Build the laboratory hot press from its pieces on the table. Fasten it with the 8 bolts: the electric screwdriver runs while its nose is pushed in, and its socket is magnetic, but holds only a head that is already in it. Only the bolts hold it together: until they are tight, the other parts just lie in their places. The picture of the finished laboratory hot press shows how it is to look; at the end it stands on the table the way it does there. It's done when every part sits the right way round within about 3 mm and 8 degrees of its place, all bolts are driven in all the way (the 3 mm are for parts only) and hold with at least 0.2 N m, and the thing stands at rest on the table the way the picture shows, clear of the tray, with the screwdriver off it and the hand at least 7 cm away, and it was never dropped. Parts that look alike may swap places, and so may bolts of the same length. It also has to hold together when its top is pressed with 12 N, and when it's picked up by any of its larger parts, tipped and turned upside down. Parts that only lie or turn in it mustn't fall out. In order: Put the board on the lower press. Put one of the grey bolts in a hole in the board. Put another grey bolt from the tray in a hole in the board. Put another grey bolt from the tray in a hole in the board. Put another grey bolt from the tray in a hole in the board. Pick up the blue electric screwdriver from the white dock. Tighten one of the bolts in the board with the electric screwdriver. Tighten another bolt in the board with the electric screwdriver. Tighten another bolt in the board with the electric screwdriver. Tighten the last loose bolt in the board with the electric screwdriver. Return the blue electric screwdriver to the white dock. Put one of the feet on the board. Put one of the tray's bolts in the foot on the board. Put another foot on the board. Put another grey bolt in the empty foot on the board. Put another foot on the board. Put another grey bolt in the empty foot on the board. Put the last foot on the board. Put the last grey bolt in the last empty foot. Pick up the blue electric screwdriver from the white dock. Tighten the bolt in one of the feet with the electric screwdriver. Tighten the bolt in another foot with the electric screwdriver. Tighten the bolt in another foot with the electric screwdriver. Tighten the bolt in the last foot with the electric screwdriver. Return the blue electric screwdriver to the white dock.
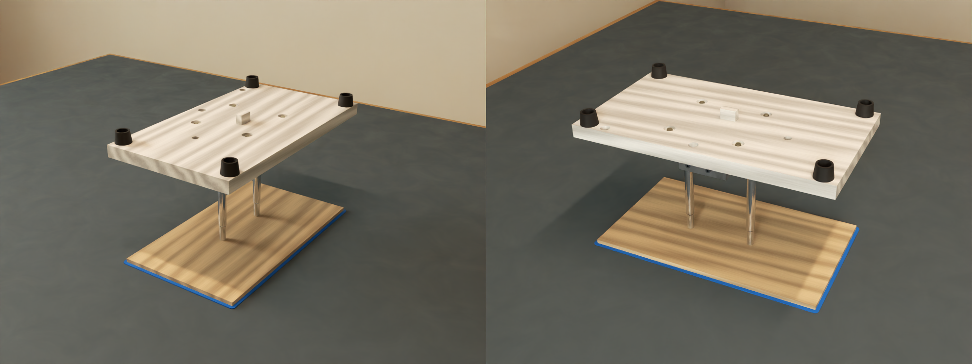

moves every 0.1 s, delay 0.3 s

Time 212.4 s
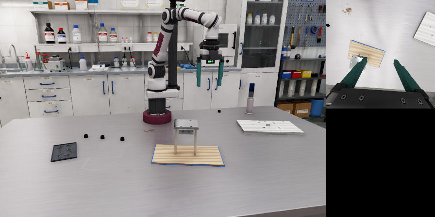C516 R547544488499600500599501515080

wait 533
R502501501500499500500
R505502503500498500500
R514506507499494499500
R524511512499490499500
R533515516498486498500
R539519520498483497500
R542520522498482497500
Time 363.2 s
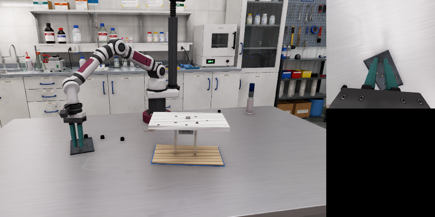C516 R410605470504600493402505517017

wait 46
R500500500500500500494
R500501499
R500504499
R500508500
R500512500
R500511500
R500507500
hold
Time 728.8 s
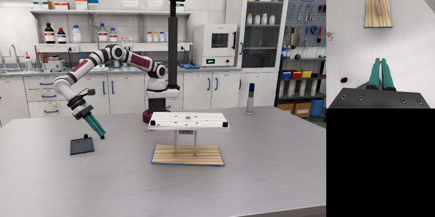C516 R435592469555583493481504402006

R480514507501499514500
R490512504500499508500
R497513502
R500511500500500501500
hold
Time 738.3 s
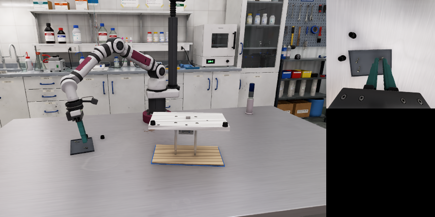C516 R413603480516599499536493407012

R493498506496467501500
R493498506496467501505
R493499506497466502500
R493499505497466502500
R493498505496466501500
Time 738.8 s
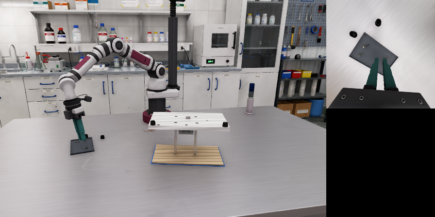C516 R410602482515599499581488442012

R493498506497466501500
R493498506497467501500
R493498505497467501500
R493498505497466501500
R493499506497466501500
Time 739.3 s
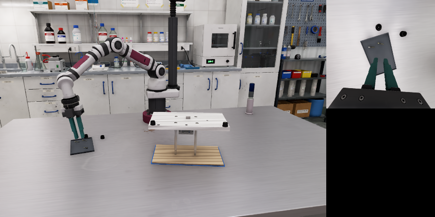C516 R406601486512599502599488510017

R493499506498466500500
R493498505498466500500
R493498505498466500500
R493499506498466500500
R493499506498467500500
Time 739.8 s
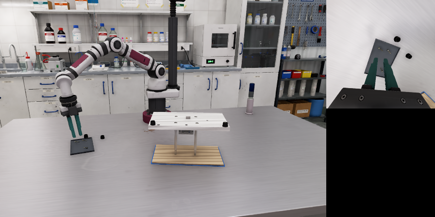C516 R402600488510599503577490563017

R493498506498467500500
R493498505498468500500
R494498505499470500500
R496502504500477500500
R498508502500486499500
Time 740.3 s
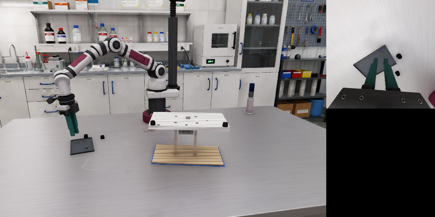C516 R399599492508600505524493597017

R499513501499493500500
R499516500
R500511500500500500500
R500504500
hold
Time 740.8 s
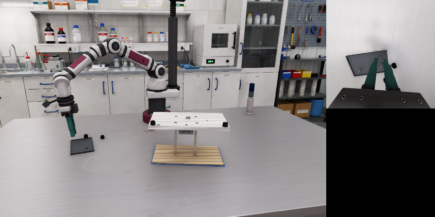C516 R397602493507600506487495599017

hold
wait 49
R500500500500500500495
R500501500499503498500
R500502501498508496500
R500505501497510496500
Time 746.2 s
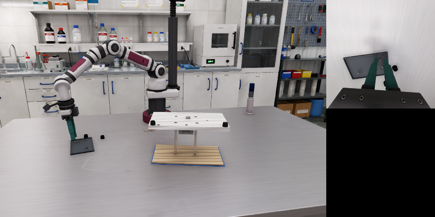C516 R397605493507600506487495599017

R500511501497509496500
R500512501498506497500
R500509501
R500504500
hold
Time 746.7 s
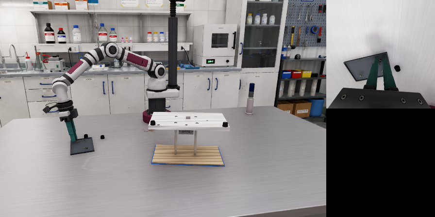C516 R397609494514599501501499600012

hold
R500501500500500500488
hold
hold
R500501500
hold
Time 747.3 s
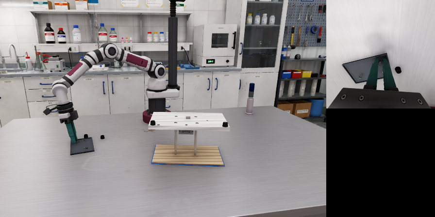C516 R397610494514599500502500600006

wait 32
R500498500
R500490500
R501483500500501499500
R503484499500504498500
R508488496501509497500
R516488492502516495500
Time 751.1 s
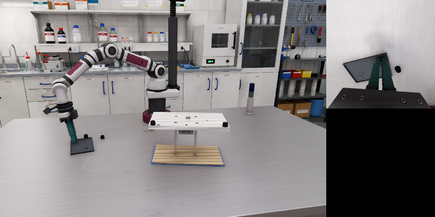C516 R397608494514599500502500600006

R523487489503523493500
R527486487504527490500
R529485485505529489500
R530485485506530488500
R530485485507530488500
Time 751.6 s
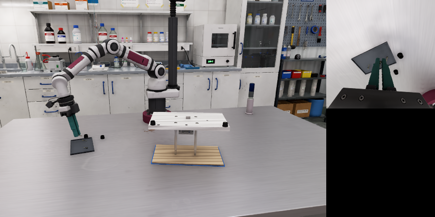C516 R405600490522597498530495595006

R530484484508530487500
R531484484509529487500
R531485485510528486500
R531485485512527486500
R530485485513527486500
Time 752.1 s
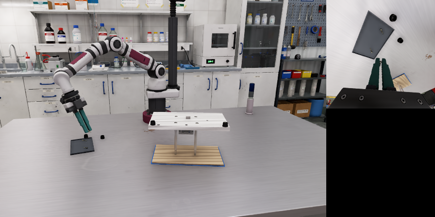C516 R421591481540591493573473563006

R530484485514527485500
R531484485515526485500
R531484485516524485500
R530484485516523485500
R530484485517523484500
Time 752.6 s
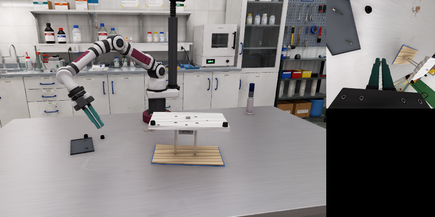C516 R436584474555583489583447516006

R530483484519522484500
R530483484520521484500
R530484484520520484500
R531484485521519483500
R531484485522518483500
